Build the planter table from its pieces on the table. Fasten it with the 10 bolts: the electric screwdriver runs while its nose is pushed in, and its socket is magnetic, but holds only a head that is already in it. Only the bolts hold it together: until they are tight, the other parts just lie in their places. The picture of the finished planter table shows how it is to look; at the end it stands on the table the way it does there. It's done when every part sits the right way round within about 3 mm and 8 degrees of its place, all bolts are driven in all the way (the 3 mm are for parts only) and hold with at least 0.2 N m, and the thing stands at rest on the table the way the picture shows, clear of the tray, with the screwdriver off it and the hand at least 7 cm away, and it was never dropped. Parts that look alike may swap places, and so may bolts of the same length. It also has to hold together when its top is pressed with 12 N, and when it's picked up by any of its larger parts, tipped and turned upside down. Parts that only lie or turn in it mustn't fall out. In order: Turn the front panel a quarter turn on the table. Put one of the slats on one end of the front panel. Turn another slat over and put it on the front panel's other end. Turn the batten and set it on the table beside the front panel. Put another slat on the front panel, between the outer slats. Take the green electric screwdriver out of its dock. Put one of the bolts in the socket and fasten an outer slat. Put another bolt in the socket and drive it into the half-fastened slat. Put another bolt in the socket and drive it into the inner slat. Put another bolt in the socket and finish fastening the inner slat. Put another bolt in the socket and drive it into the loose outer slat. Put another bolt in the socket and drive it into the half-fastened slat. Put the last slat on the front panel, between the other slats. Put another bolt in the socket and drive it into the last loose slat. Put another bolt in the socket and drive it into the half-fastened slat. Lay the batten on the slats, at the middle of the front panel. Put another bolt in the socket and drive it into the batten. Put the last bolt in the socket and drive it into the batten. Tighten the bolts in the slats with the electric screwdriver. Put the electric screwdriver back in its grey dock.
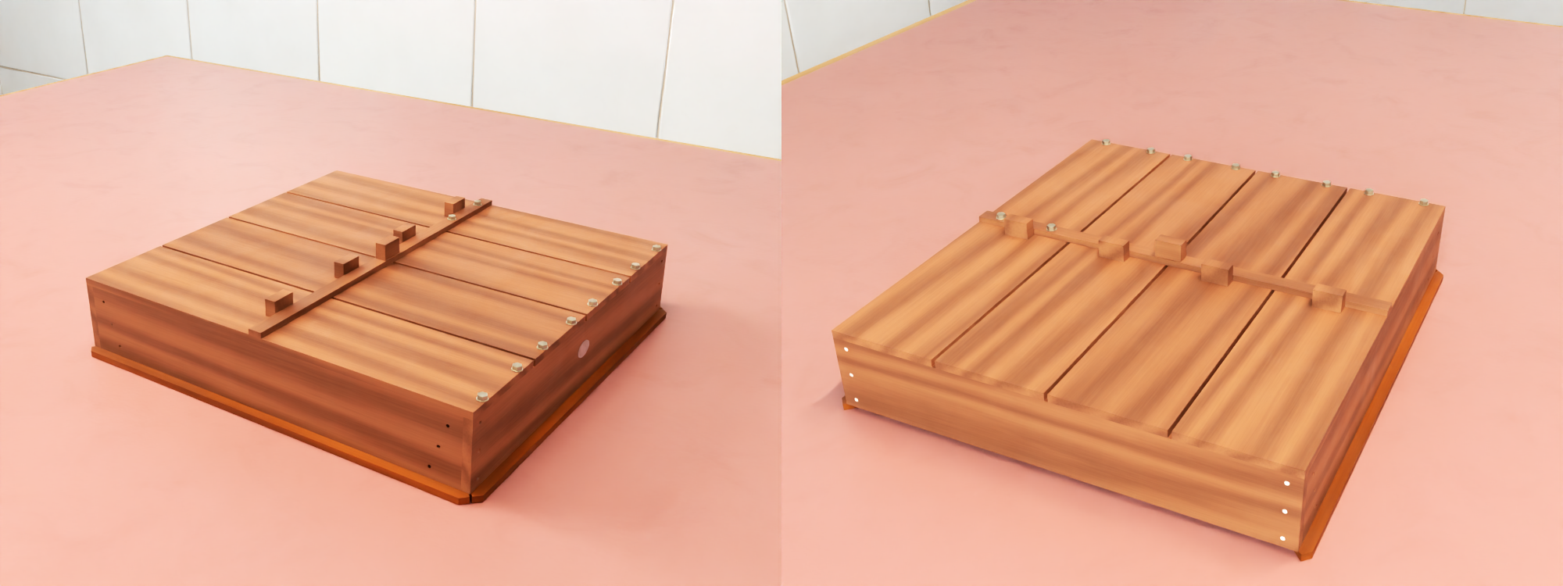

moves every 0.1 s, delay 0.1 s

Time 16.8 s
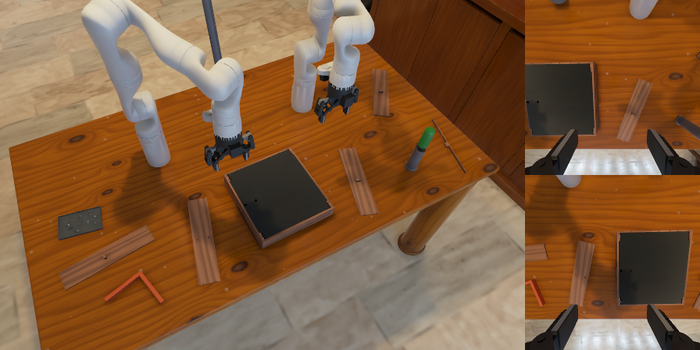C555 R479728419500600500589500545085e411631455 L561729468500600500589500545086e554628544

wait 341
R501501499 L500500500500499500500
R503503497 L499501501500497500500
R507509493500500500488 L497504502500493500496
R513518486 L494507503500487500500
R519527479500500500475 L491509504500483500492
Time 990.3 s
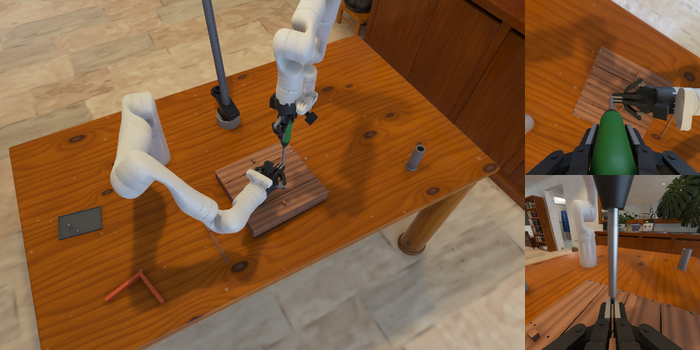C555 R519773450553525581584500445002e422696387 L520730452498600498441498419038e554632523

L501500501500534500500e529509486
L501500501500536500500e532513483
L501500500500537500500e535517477
L501499499501530500500e530517478
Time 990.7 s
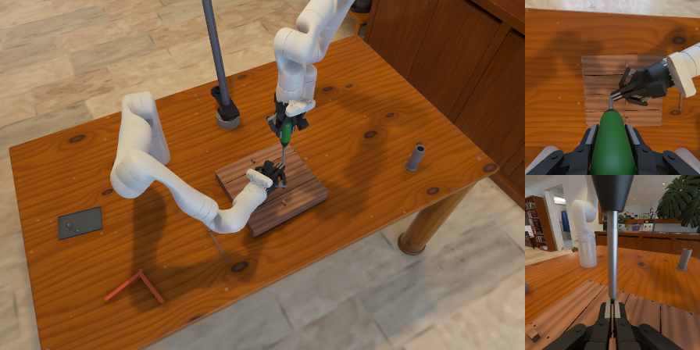C555 R519772450553524581584500445002e422696387 L520730453498600499409498458038e566636518

L501499499501515501500
L500500500500497500500e497499502
L499500500500478499500e478487515
L498499500499466499500e466482521
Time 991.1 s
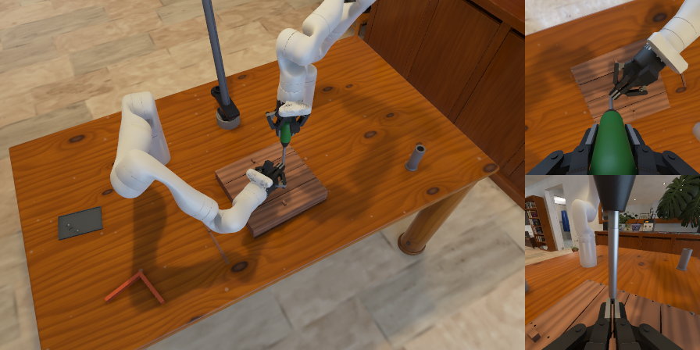C555 R519772450553525581584500445002e422696387 L521730453497600501402497481038e573640512

L499499500499463499500e465484522
R500499500 L499499500499464499500e467487518
L499499500500465500500e471491515
L500499500499471500500e477494511
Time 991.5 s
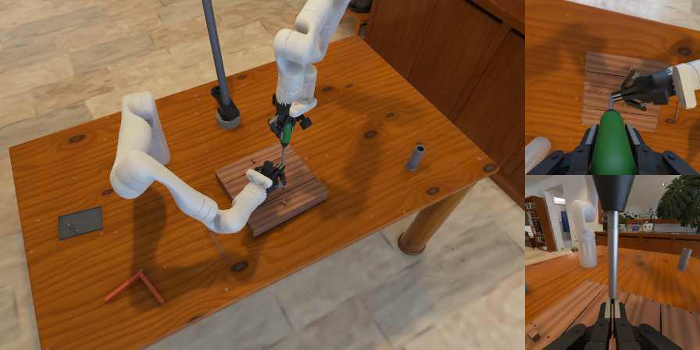C555 R519772450553524581584500445002e422696387 L520730453498600499425498434038e559634521

L500499500499485499500
L499500500
L500500499500500500500
hold
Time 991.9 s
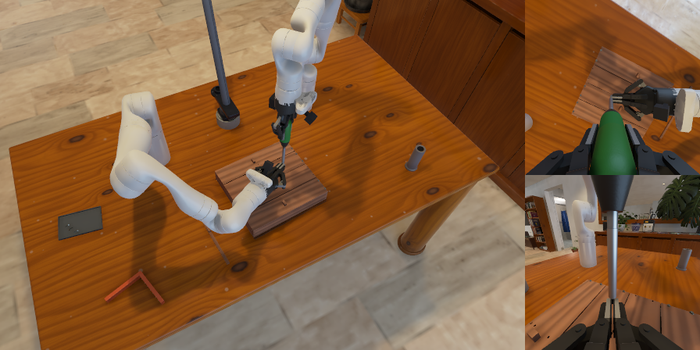C555 R519772450553524581584500445002e422696387 L520730453499600498445498416038e553632524

hold
hold
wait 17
R500500500500500500503
hold
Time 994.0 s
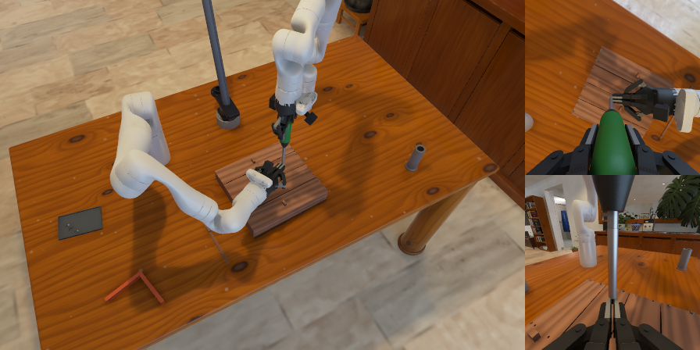C555 R519772450553525581584500445002e422696387 L520730452498600499445498416038e553633523

hold
hold
L500496501
L500492501
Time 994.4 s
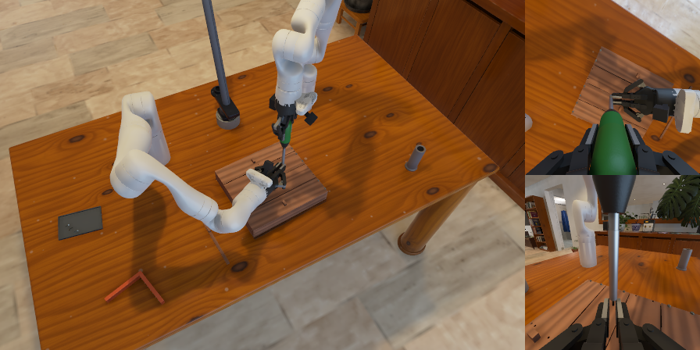C555 R519772450553525581584500445008e422696387 L520730452498600498445498416038e553632523

L500488500
L500488500
L501491500
L500495500
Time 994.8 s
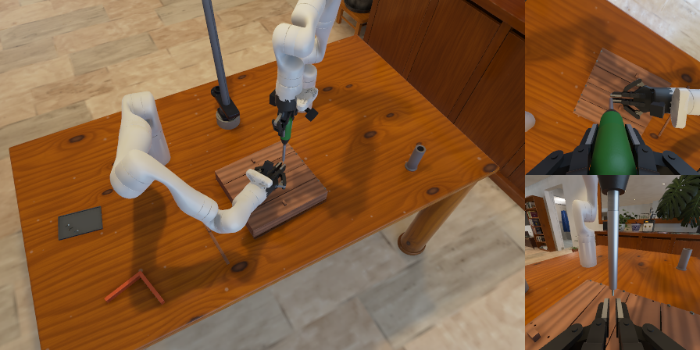C555 R519772450553525581584500445008e422696387 L520726453499600498445498417038e553632524

hold
L500499500
hold
hold
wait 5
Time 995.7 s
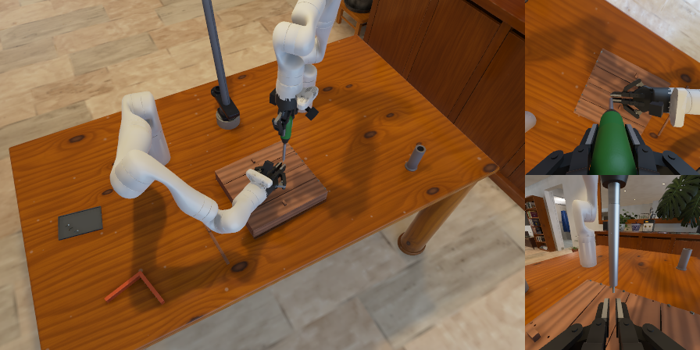C555 R519772450553525581584500445008e422696387 L520726452499600498445498417038e553632525

hold
hold
hold
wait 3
R499500499 L502499501
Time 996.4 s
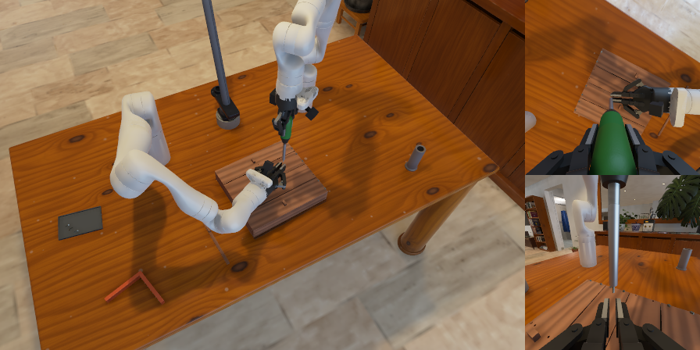C555 R519772450553525581584500445008e422696387 L520726452499600498445498417038e553632525

R498500498 L505499502
R496500493499500501500 L513501506
R493501489498501502507 L521504512
R492502486494504507500 L528511515
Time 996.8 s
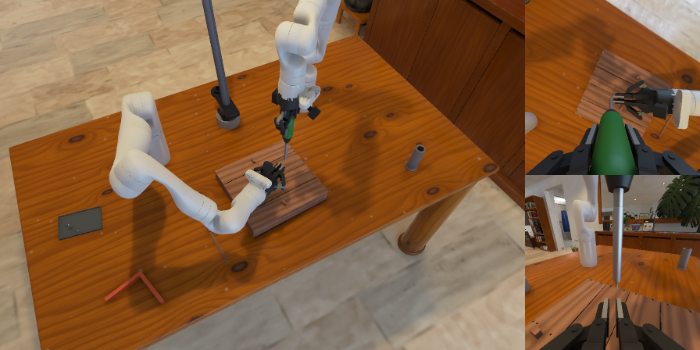C555 R518772448553525581584500445008e421695387 L523726454499600498445498417038e554631526

R492503486489508512515e497453521 L531519516
R495502487485512516500 L531525516
R496505489483515519507 L528527514
R496504491482517518500 L521525510
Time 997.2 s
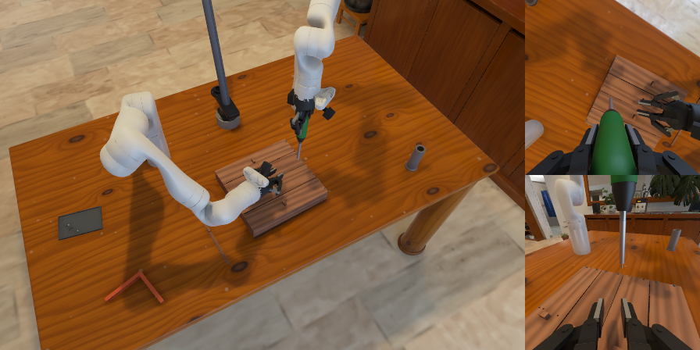C555 R515774442556545570576505436023e419678395 L535734460498600498445497417038e556630534

R496504490482518516503 L511522507501500500500
R497504492485516512500 L504515503
R498505494489512509500 L502508501
R498506495493507505500
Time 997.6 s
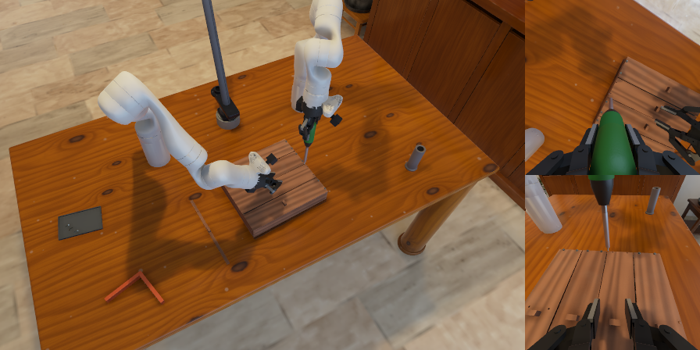C555 R513775438556571542557503418034e422655414 L541744463498600499445498416038e557630534

R500505498496503502500 L500500501
R500504499
hold
hold
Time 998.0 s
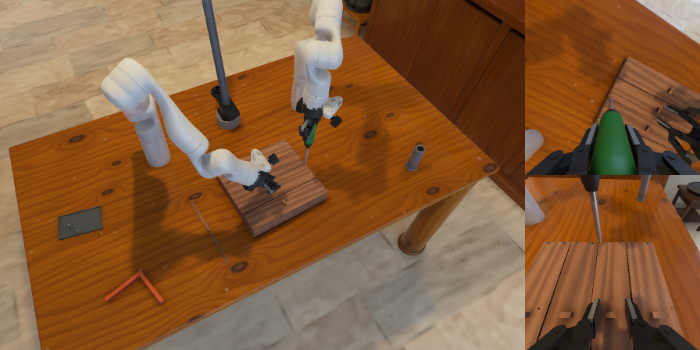C555 R513777437555577533551500414034e424652419 L542745463498600499445498416038e557630533

hold
hold
hold
hold
hold
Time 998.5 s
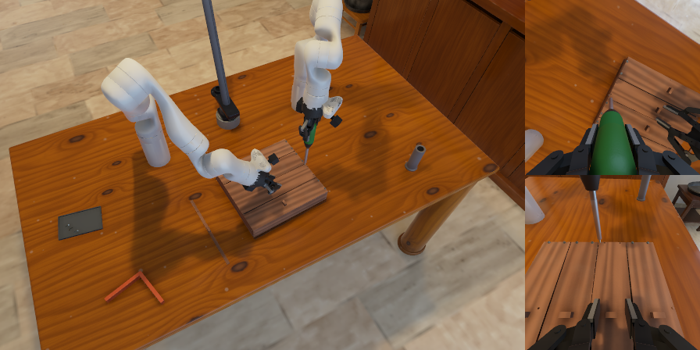C555 R513778437555577533551500414034e424652419 L542745463498600499445498416038e557630533

hold
hold
hold
hold
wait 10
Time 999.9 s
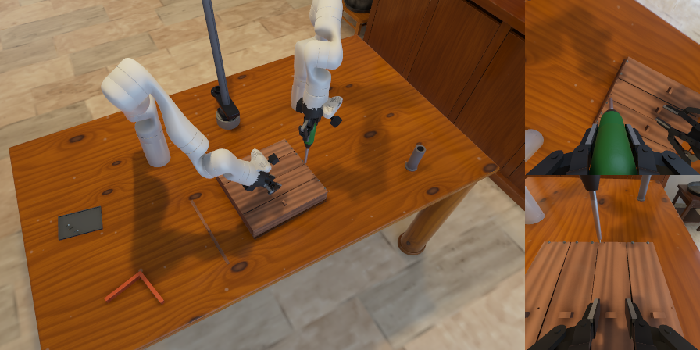C555 R513778437555577533552500414034e424652419 L542745463498600499445498416038e557630533

hold
hold
hold
hold
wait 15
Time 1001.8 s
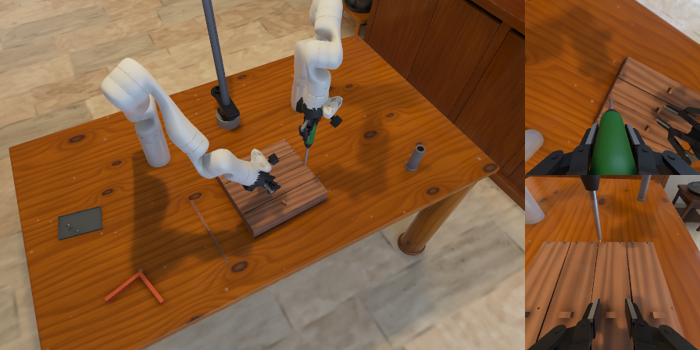C555 R513778437555577533552500414034e424652419 L542745463498600499445498416038e557630533

hold
hold
hold
hold
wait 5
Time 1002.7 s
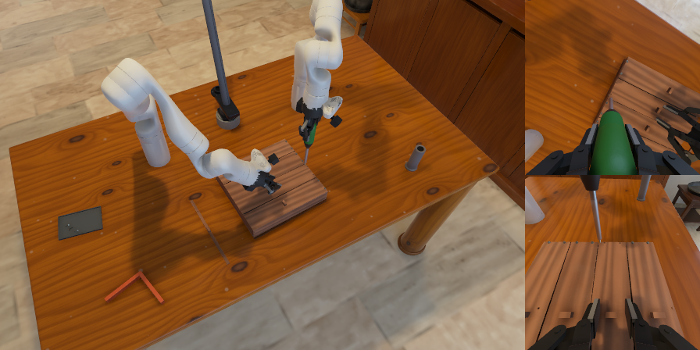C555 R513778437555577533552500414034e424652419 L542745463498600499445498416038e557630533

hold
hold
hold
hold
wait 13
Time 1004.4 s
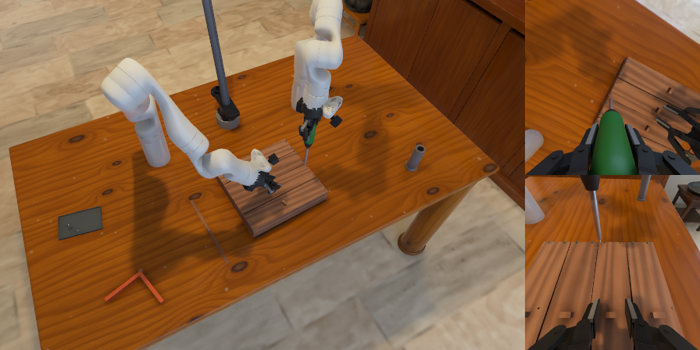C555 R513778437555577533552500414034e424652419 L542745463498600499445498416038e557630533

hold
hold
hold
hold
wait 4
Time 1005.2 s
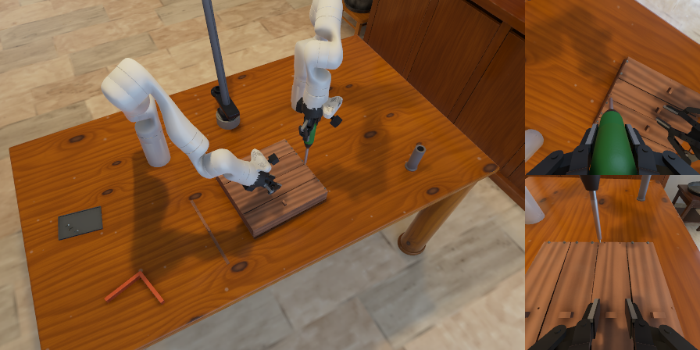C555 R513778437555577533552500414034e424652419 L542745463498600499445498416038e557630533

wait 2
R500502500 L501499499
R499504500 L503500498
R499507501 L504501497
R499510501 L505502496
R499511501 L505501497
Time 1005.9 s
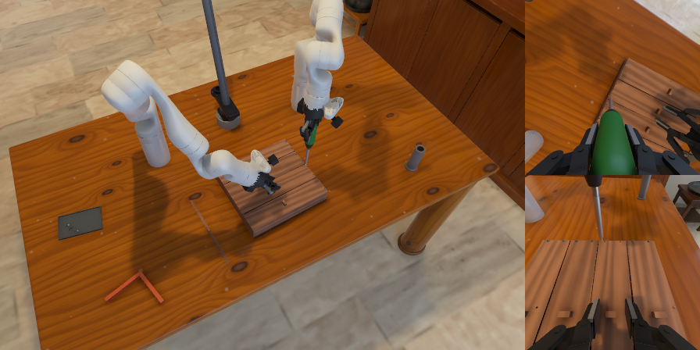C555 R513779437555577533552500414034e424654417 L543745463498600499445498417038e558630533

R500509500 L503501498
R500507500
R500505500 L500501500
R500502499 L500501500
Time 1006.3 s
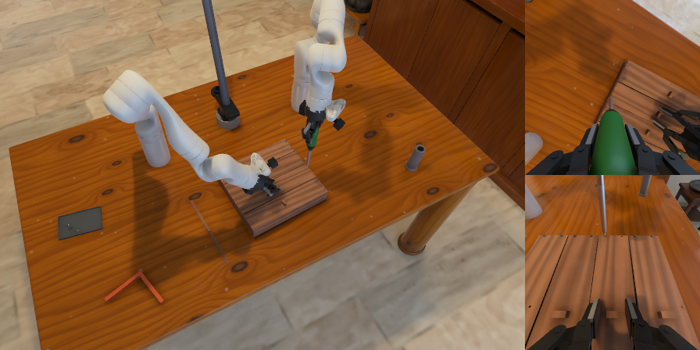C555 R513783438555577533552500414034e424657413 L544746462498600499445498416038e558630532

L500502501
hold
L500501500
hold
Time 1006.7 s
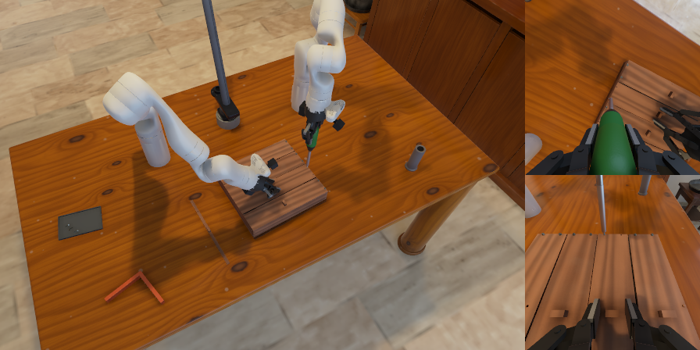C555 R513784437555577533551500414034e424658413 L544747462498600499445498417038e558630531

L500500500
hold
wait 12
R499500499500500500485
L500500500
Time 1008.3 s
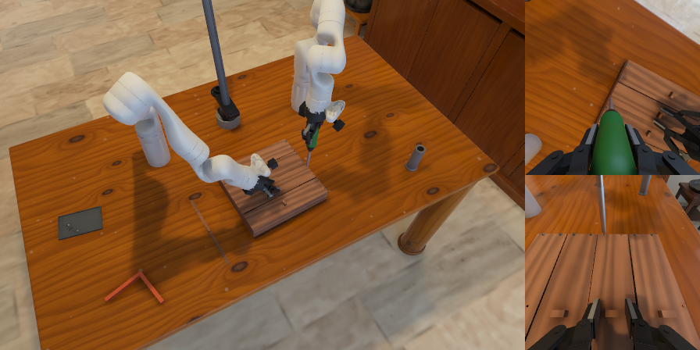C555 R513784437555577533552500414034e424658413 L544747462498600499445498416038e559631531

L500501500
L500501500
L500501500
hold
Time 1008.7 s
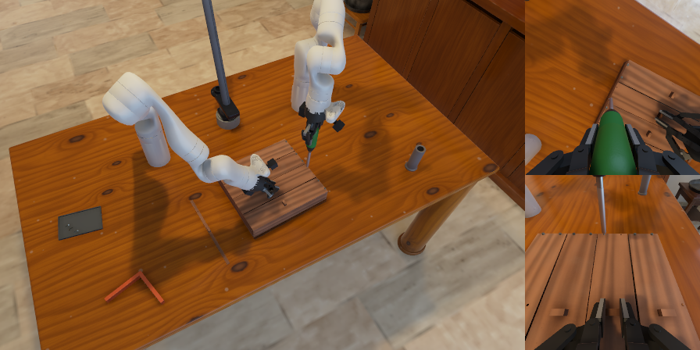C555 R512784437555577533551500414019e424658413 L544748462498600499445498416038e559631531

hold
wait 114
L499500500
L497502499501500498500
L496504497502500497500
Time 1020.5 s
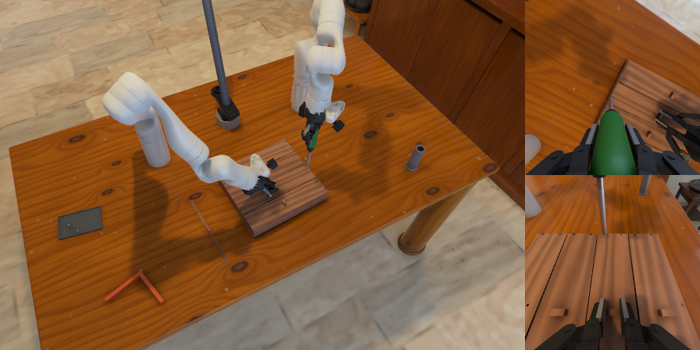C555 R512784437555577533552500414019e424658413 L544748462498600499445498416038e559631531

L497508498
L500510500
hold
L501507501
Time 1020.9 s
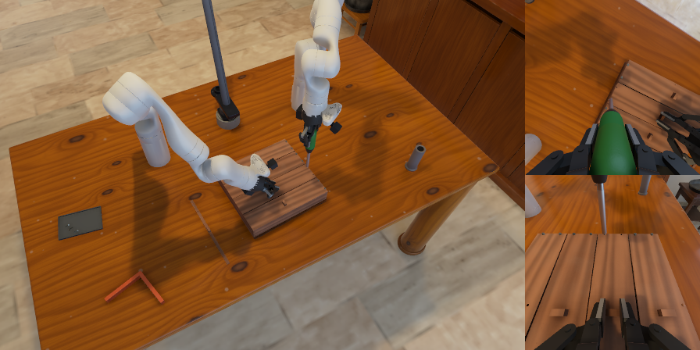C555 R512784437555577533552500414019e424658413 L543749461502600501445501416038e558631528

hold
L500507501
hold
L500506501
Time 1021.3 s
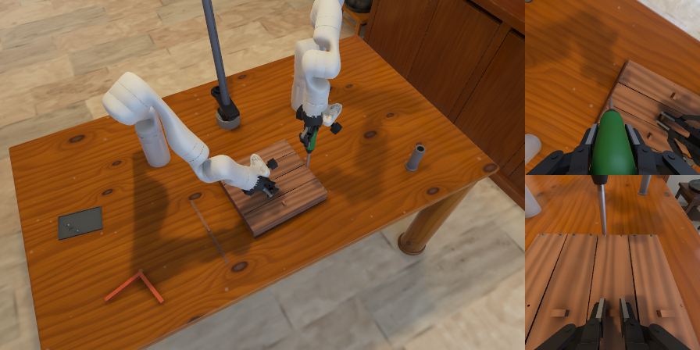C555 R512784437555577533552500414019e424658413 L543750461501600501445501416038e558632527

hold
hold
hold
L500505501
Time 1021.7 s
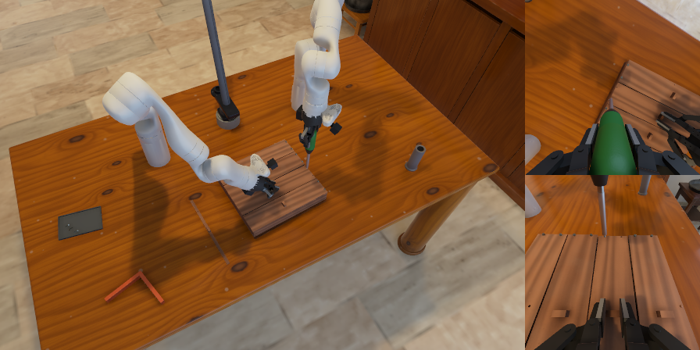C555 R512784437555577533552500414019e424658413 L543750461501600500445501416038e558632527

L500505501
hold
L501505501
hold
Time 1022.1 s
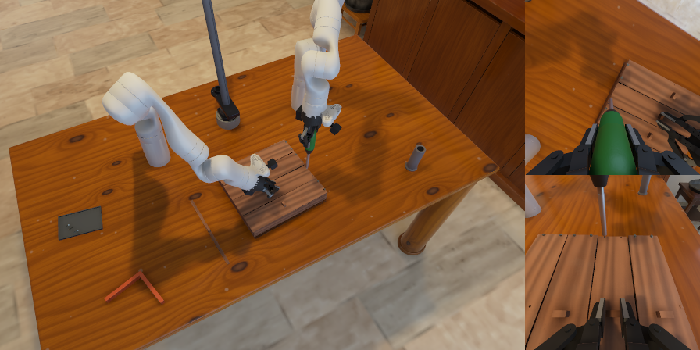C555 R512784437555577533552500414019e424658413 L543750461501600500445501416038e558632527

hold
hold
hold
hold
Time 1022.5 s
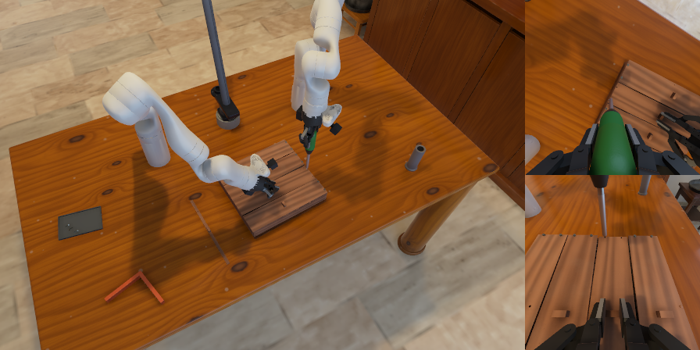C555 R512784437555577533552500414019e424658413 L543750461501600500445501416038e558632527

hold
hold
L500504501
hold
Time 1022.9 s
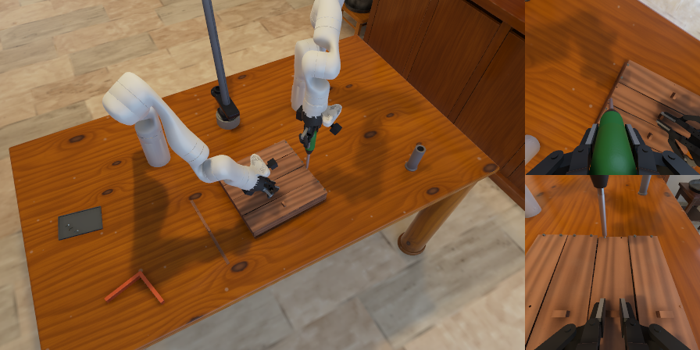C555 R512784437555577533552500414019e424658413 L543750461501600500445501416038e558632527

L500505501
hold
hold
hold
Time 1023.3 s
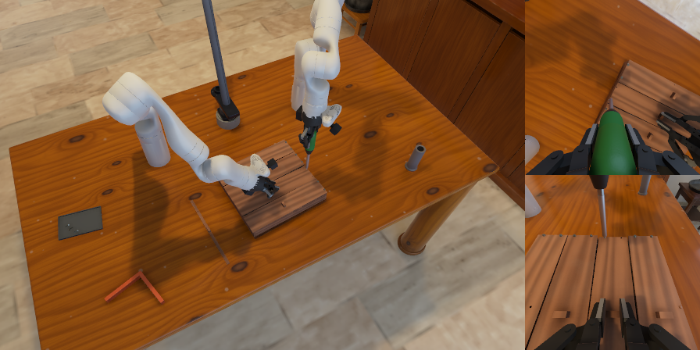C555 R512784437555577533552500414019e424658413 L543751461501600500445501416038e558632527

hold
hold
hold
hold
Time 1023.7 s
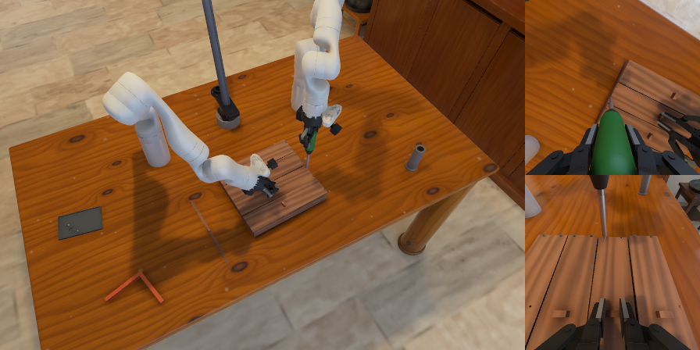C555 R512784437555577533552500414019e424658413 L543751461501600500445501416038e558632527

hold
hold
hold
L500503501
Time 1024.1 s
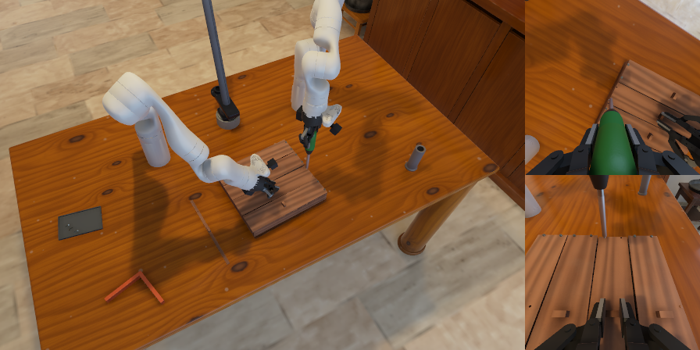C555 R512784437555577533551500414019e424658413 L542751461501600500445501416038e558632527

L500500501
L501498501
L501497500
L501497500
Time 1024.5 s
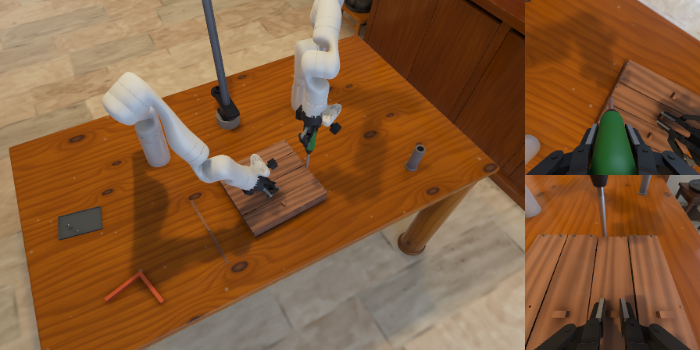C555 R512784437555577533552500414019e424658413 L542750461501600500445501416038e558631528

L500497500
hold
hold
L501498500
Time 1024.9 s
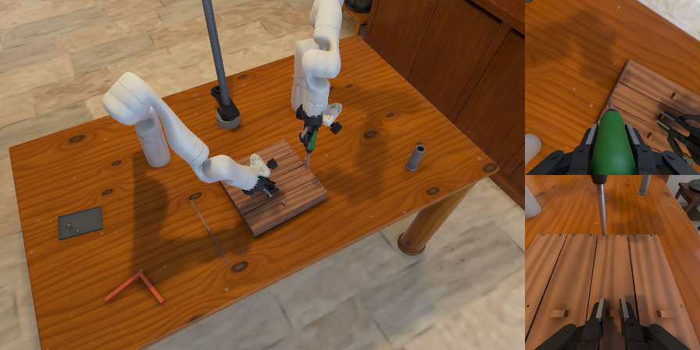C555 R512784437555577533551500414019e424658413 L543749461501600500445501416038e558631528

hold
hold
hold
L500499500500500499500
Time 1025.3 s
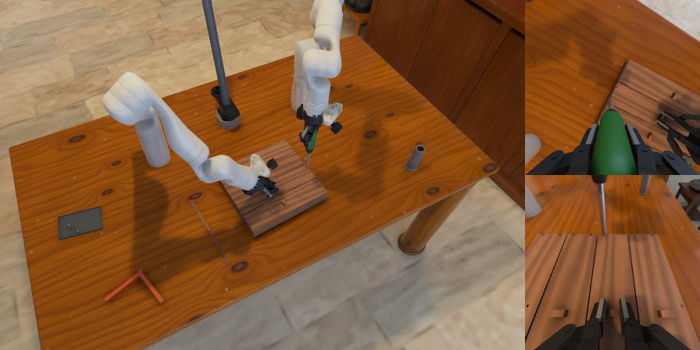C555 R512784437555577533552500414019e424658413 L543749461500600500445501416038e558631528

hold
hold
hold
hold
hold
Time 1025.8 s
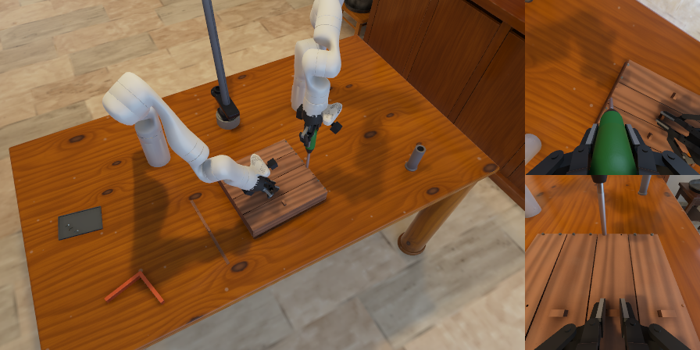C555 R512784437555577533552500414019e424658413 L543749461501600500445501416038e558631528

hold
hold
hold
hold
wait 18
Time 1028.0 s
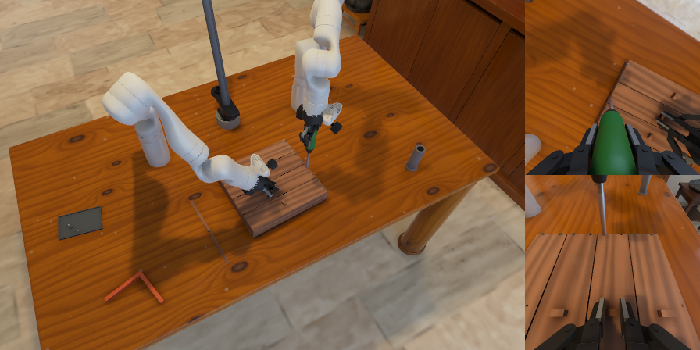C555 R512784437555577533552500414019e424658413 L543749461501600500445501416038e558631528

hold
hold
hold
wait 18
L500501500
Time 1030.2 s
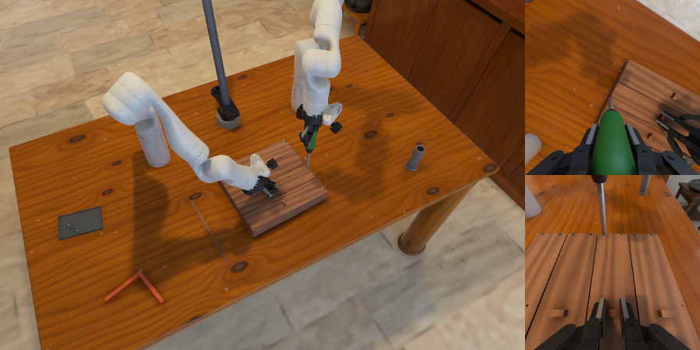C555 R512784437555577533552500414019e424658413 L543749461501600500445501416038e558631528

L500506500
L500508500
L500504500500500499500
L500498500
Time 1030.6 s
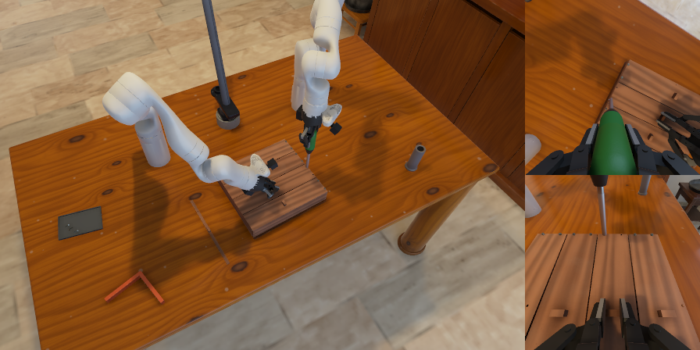C555 R512784437555577533552500414019e424658413 L543750461501600501445501416038e558632527

L501497501
L501498501
hold
L500498500
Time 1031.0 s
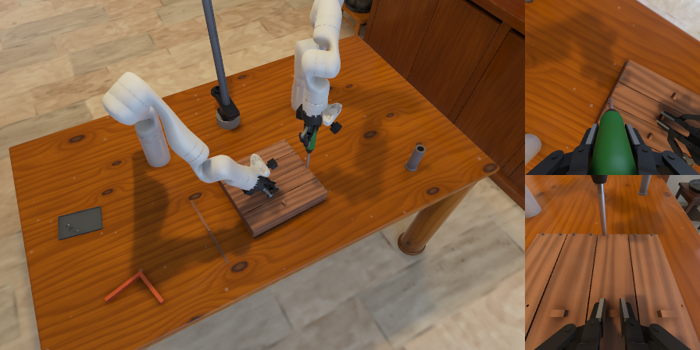C555 R512784437555577533552500414019e424658413 L543749461501600500445501416038e558631528

hold
hold
hold
hold
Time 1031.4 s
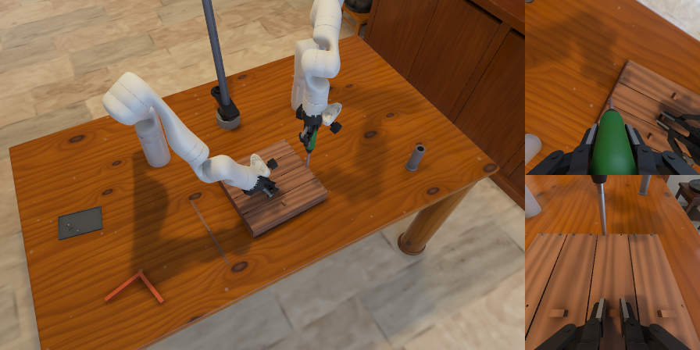C555 R512784437555577533552500414019e424658413 L543749461501600500445501416038e558631528

hold
hold
hold
hold
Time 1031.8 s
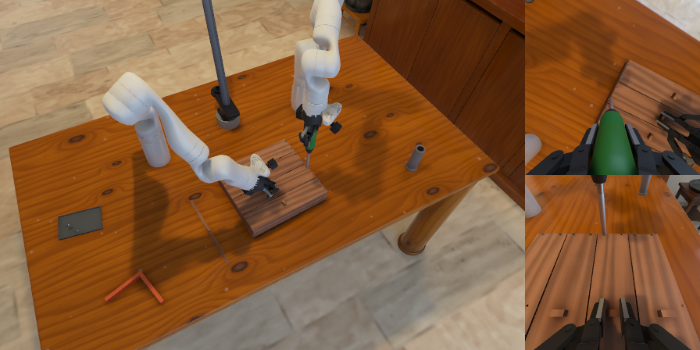C555 R512784437555577533552500414019e424658413 L543749461501600500445501416038e558631528

hold
hold
hold
L500499500
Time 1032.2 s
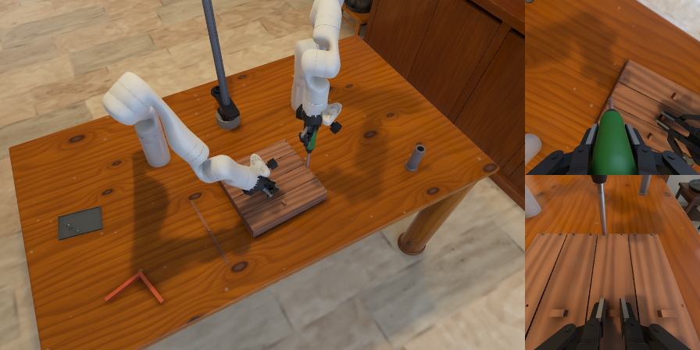C555 R512784437555577533552500414019e424658413 L543749461501600500445501416038e558631528

L501504500
L501509500
L501506501
L501499501
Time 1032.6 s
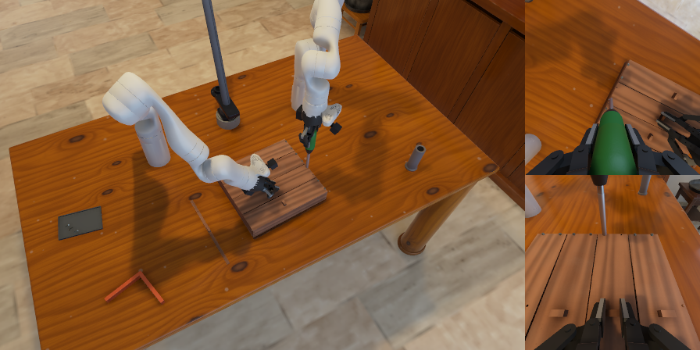C555 R512784437555577533552500414019e424658413 L543750461501600501445501416038e558632527

L501497501
L501497501
hold
hold
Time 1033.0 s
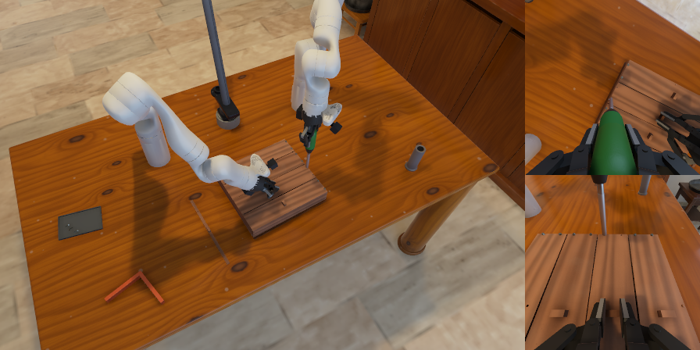C555 R512784437555577533552500414019e424658413 L543749461501600500445501416038e558631528

hold
hold
hold
hold
